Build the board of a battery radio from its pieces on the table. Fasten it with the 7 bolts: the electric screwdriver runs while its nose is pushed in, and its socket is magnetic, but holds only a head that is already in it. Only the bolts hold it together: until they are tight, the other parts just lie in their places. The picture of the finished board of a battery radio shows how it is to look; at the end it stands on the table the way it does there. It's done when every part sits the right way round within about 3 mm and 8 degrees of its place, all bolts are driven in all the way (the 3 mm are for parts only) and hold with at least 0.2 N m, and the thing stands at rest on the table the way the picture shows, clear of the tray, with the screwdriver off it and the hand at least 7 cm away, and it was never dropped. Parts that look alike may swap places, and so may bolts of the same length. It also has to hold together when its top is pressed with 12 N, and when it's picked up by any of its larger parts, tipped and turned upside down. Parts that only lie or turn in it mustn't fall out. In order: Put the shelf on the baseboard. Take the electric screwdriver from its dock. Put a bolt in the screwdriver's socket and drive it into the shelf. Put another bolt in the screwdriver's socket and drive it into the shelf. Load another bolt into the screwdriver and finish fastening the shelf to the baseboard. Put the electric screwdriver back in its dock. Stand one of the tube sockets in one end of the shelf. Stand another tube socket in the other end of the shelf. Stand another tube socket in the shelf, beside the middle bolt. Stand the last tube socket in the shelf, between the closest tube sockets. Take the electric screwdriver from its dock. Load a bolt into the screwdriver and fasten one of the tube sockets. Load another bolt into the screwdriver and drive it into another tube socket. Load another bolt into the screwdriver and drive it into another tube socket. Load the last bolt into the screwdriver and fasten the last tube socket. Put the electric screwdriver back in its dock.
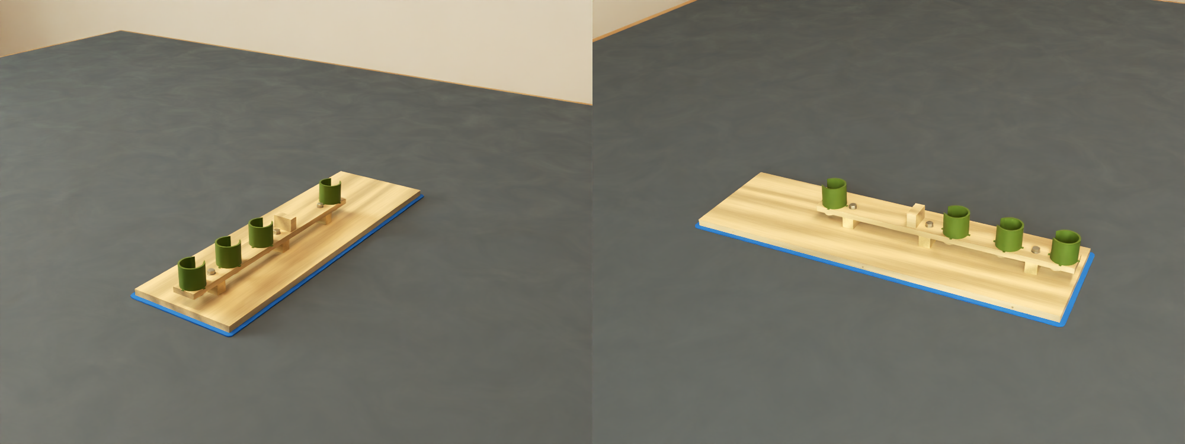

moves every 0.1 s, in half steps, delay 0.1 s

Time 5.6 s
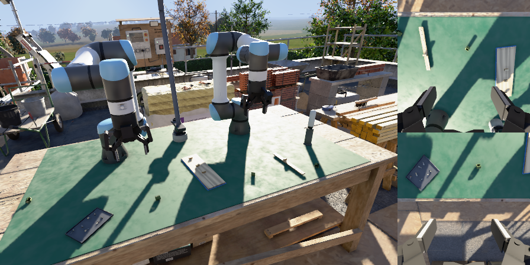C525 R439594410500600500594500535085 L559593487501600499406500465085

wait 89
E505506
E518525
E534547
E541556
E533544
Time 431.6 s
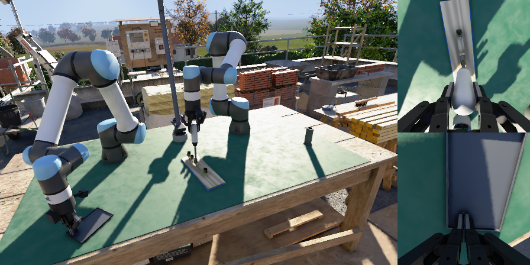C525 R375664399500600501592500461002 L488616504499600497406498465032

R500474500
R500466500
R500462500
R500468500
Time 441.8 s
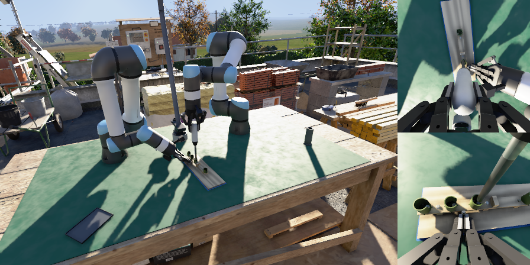C525 R477662507569570517535489407002 L488612504499600497406498465032

R493466497 L493452472498486512500
R490454492 L490464452497478520500
R486452486 L489476434498468529500
R479458475503498503500 L486484418497462537500
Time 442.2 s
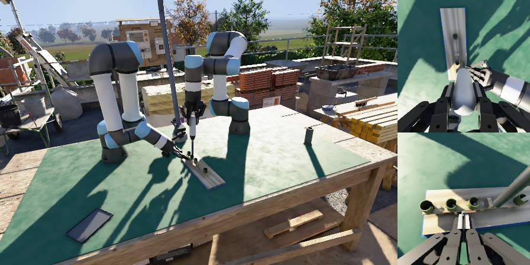C525 R475656506569570517535488407002 L487603498490599495411489455032

R472468460504498506500 L482488406495460541500
R464480442505496504500 L481492403495460543500
R456490428507496505500 L480496405497464542500
R454496419509496504500 L478502417497470537500
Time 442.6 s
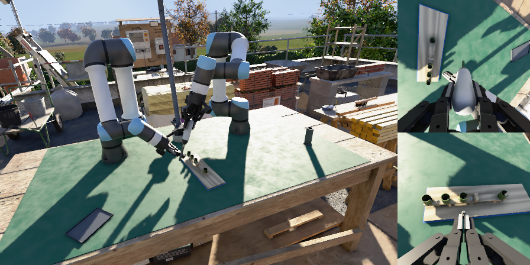C525 R470649497568570520536491407002 L483601479465593487434466433032

R451498413511498500500 L477512431498476529500
R449496413510498497500 L480516452499484521500
R451496413508498495500 L485512473498492512500
R452496412510500491500 L492506488497496507500
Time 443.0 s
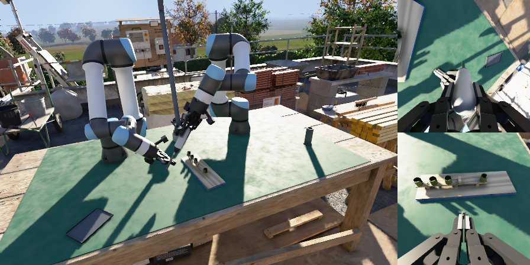C525 R459648479569568527538498408002 L478603464449584479456454423032

R452496412511500489500
R457494415509502486500
R468494426507504486500
R482492440505504487500 L500498500
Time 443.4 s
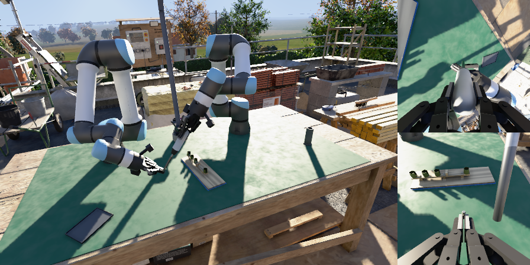C525 R449646461574559531537501407002 L477604463447582477458452423032

R498488459502502490500
R508488478500502494500
R512492492
R507496498501502498500
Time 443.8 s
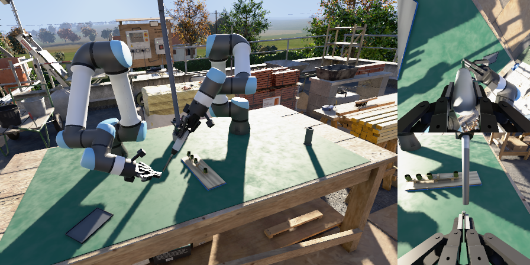C525 R448644451579553531536501407002 L477604463447582477458452423032

R502500501
R500500500
hold
hold
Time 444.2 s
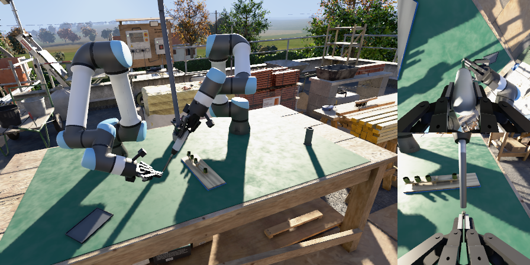C525 R448643451580552530535501406002 L477604463447582477458452423032

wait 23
R501496503
R503490503497498501500
R506490502497498503500
R507494503498500506500
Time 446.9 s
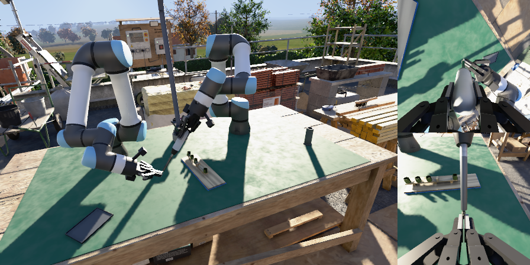C525 R449642452579553530536500407002 L477604463447582477458452423032

R506496502494500515500
R504494501489500528500
R502492501489500530500
R500492500489502524500
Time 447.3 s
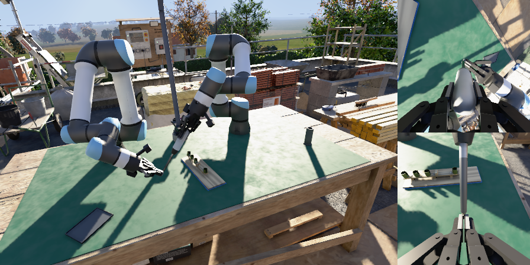C525 R450641452570566527536500407002 L477603463447582478458452423032

R500496500493500512500 L498502499492510499500
R502498501499500504500 L498502499482524496500
L498502499471542491500
L498502499462558488500
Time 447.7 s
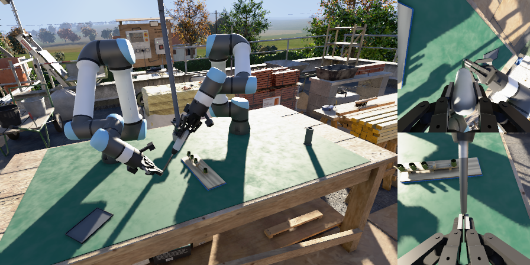C525 R450641452565572524535500406002 L477603463447582478447447433032

L498502499456566486500
L498502499454568485500
L498502499456566486500
L496502499457564484500
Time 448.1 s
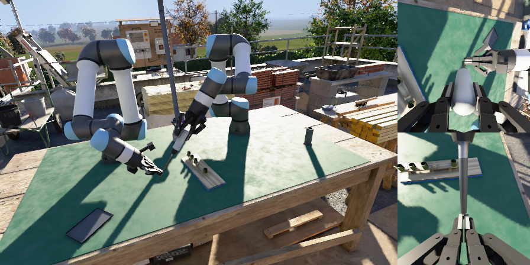C525 R450641452565572524535500406002 L477603463446581478420442484032

L498500499464554489500
R500498500 L500500500471542491500
L500500500482526496500
L498500499493510497500
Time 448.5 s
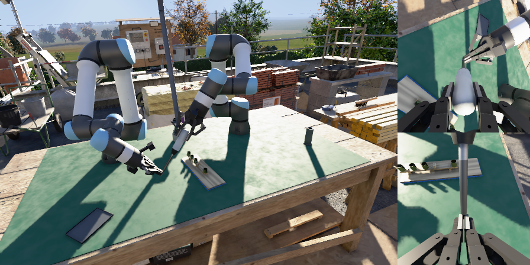C525 R450641452565572524535500406002 L477604463445581478417451528032

hold
hold
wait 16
R502500501500500500514
R502500501500500500504
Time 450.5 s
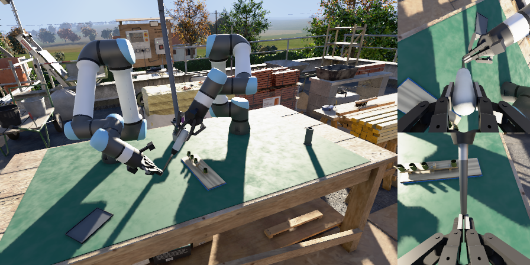C525 R450641452565572524535500406002 L477604463445581478417452530032

hold
hold
R498500499
R494500498
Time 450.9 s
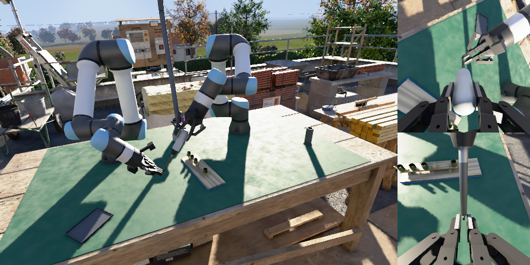C525 R450641452565572524535500406010 L477604463446581478417453530032

R489498496
R481496493 L504494501
R476494491 L507488503
R481496493 L513480505
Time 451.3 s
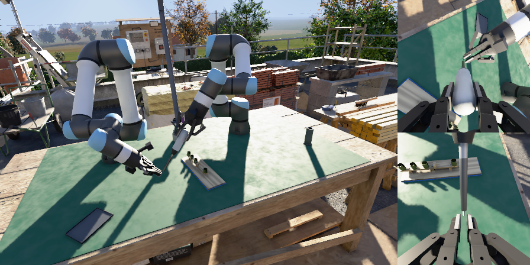C525 R447640451565572524535500406010 L477604463446581478417453530032

R487498495 L516476508503498499500
L521478512506494496500
L526486516512488492500
R500500500 L530494522518480485500
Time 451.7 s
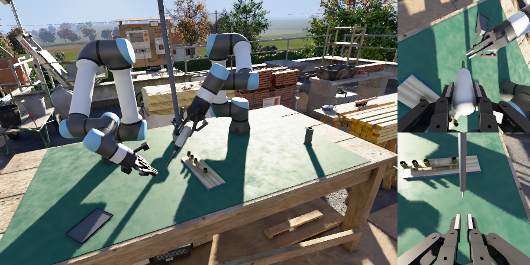C525 R444639450565572524535500406010 L481600464447582479416453527032

L534502528525472479500
L541506533528466472500
L544508536529462468500
L545510538526462465500
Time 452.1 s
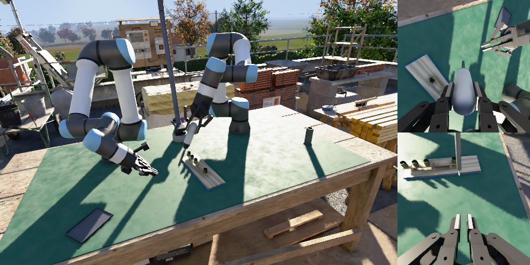C525 R444639450565572525535500407010 L490600471467593486406466498032

L544514538522464463500
L537520533518470470500
L527528525511476476500
L519532518507484481500
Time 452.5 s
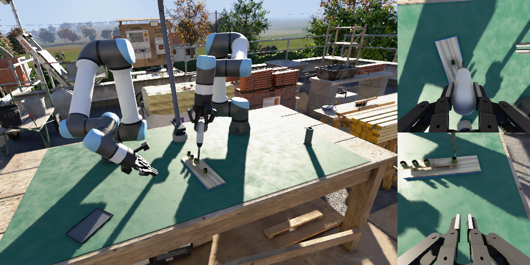C525 R444639450565572525535500407010 L497603478490599494404488473032

L511532511504490489500
L505530504
L502526501501498498500
L500518500
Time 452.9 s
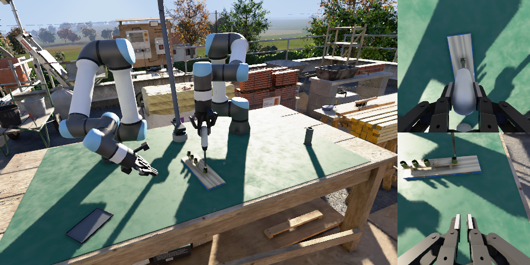C525 R444639450565572525535500406010 L500610480499600497406498465032

L500510500
hold
hold
hold
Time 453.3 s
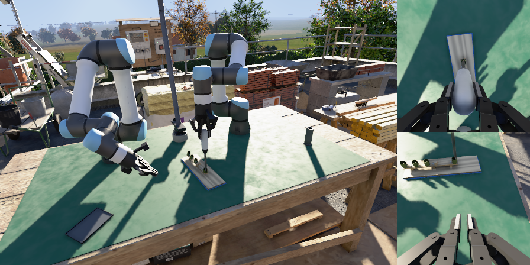C525 R444639450565572524535500406010 L500613480499600497407499464032

hold
hold
hold
hold
hold
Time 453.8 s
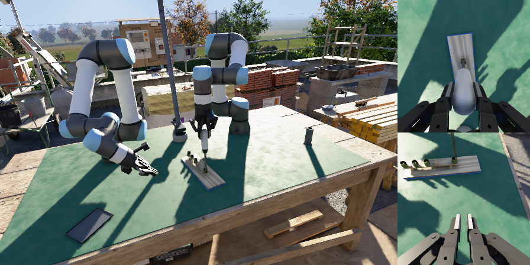C525 R444639450565572525535500406010 L500613480499600497407499464032

hold
hold
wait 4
L500502500
L500508500
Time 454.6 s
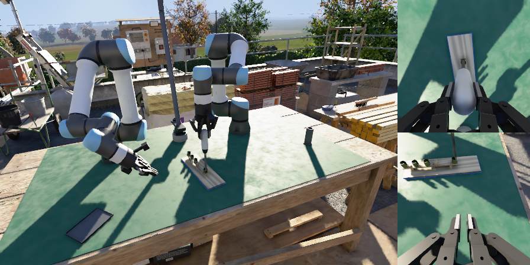C525 R444639450565572525535500406010 L500613480499600497407499464032

L500512500
L500510500
L498506499
hold
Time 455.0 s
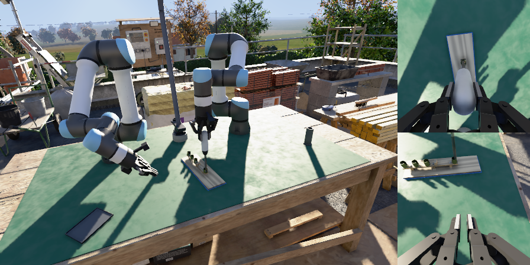C525 R444639450565572524535500406010 L500615480499600497407499464032

hold
hold
hold
hold
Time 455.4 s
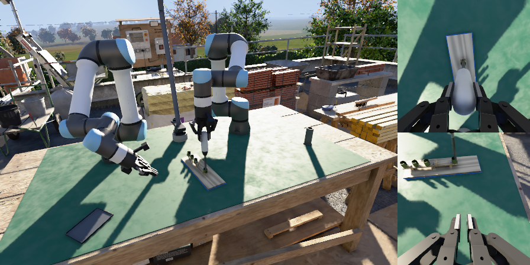C525 R444639450565572524535500406010 L500616480499600497407499464032

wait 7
R502500501 L502500501
R508502501 L502504501
R518504504497500501500 L500506500
R533508508 L500508500
R551512513497500503500 L500506500
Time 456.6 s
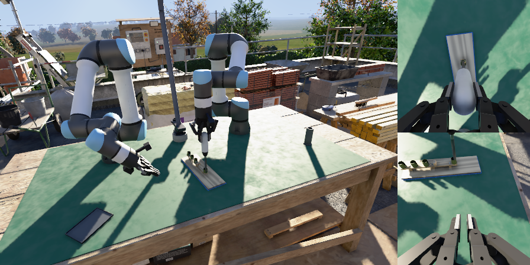C525 R447640451564573524536499407010 L500617480499600497407499464032

R568516517495500502500 L500510500
R583516518494502500500 L500512500
R590518521494502500500 L500510500
R596520523493502497500 L500510500
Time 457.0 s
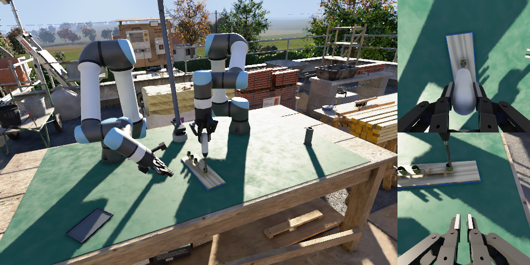C525 R463644454563575522536497407010 L500618480500600497407499464032

R596520523493502495500
R596520523494500493500
R592520522495500492500
R588524522495502490500
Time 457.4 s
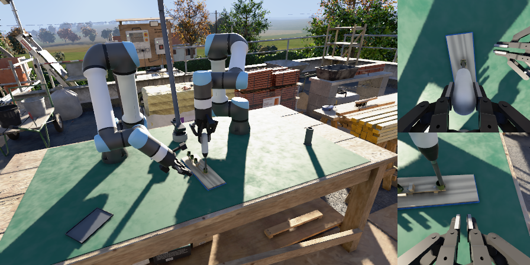C525 R486648459565574518536492407010 L500618480500600497407499464032

R578532519497502490500
R563538515498500493500 L500510500
R545542511
R529540507500500496500
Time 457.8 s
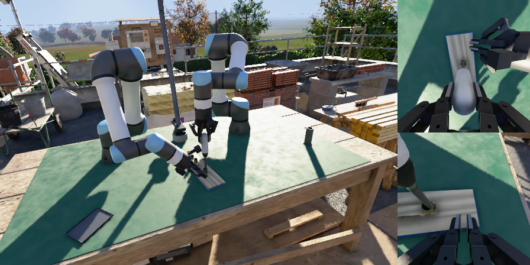C525 R499655463567572517535489407010 L500618480500600498407499464032

R516532504
R507522503
R504514501
R500514500
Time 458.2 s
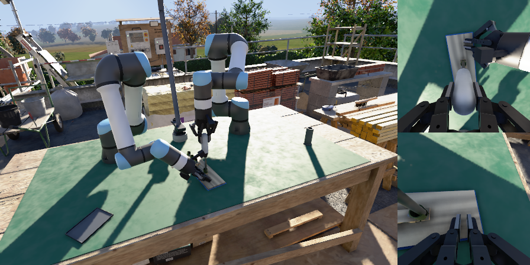C525 R502661463568571517535489407010 L500618480500600498407499464032

R500510500
R500508500 L500508500
hold
hold
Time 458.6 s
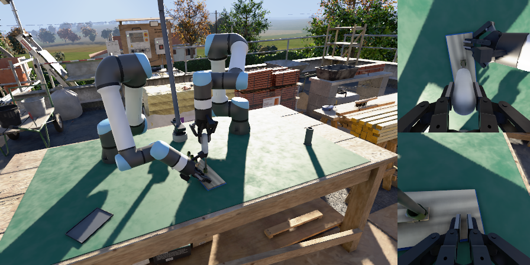C525 R502662463569570517535488407010 L500618480500600498407499464032

L500510500
hold
hold
hold
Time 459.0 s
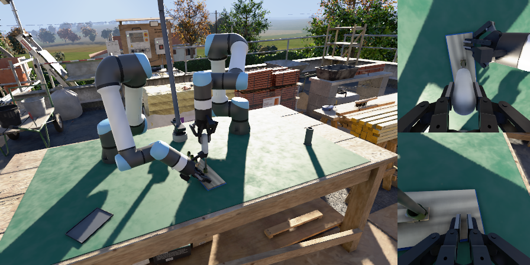C525 R502662463569570517535489407010 L500618480500600498407499464032

hold
hold
hold
L500510500
